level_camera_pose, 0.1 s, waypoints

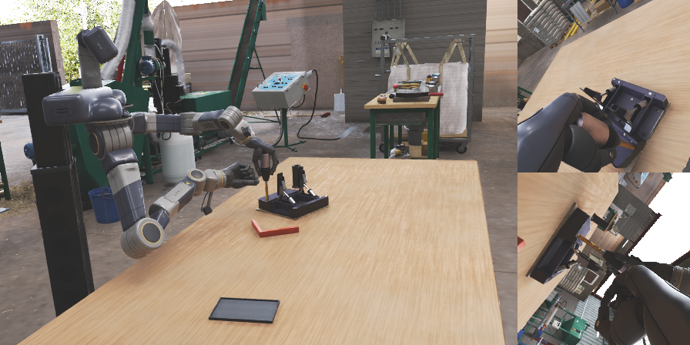R -20 422 1629, 99 10 -3, 3 0 100, 0, tips 18 41 106, 19 53 108, 7 43 68, -10 41 60, -21 41 55. L 0 423 1764, 0 100 1, -95 0 -31, 26, tips 13 -25 124, 24 -65 125, 6 -65 125, -10 -43 56, -21 -42 51. Base. Camera 580, -1 23 97, 100 6 0
R495605657599510497503500600000t500500500i500500500m500500500r500500500l500500500 L500606691500600501405500469026t500500500i500500500m500500500r500500500l500500500 B500500500

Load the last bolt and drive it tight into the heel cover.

Rt499501499i500499498m500500499l500500499 L500607691500600500405500469011t506462484i498520493m499518492l501501501
